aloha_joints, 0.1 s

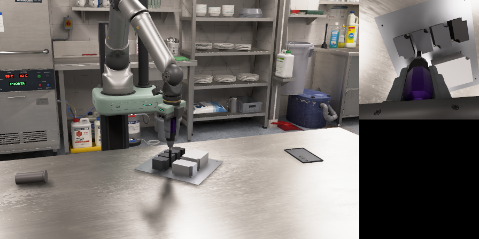R joints 7 42 26 107 -24 41 1, 512 114 149, -7 0 -100, -53 85 4, 31. Torso joints 582. Base. Camera 1755 -285 595, -90 31 -29, 32 95 2
[0.127, 0.725, 0.457, 1.867, -0.423, 0.722, 0.019, 0.28, 0.582, 0.000, 0.000, 0.000]

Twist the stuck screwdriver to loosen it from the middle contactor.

[0.134, 0.733, 0.462, 1.852, -0.417, 0.738, 0.008, 0.19, 0.582, 0.000, 0.000, 0.000]
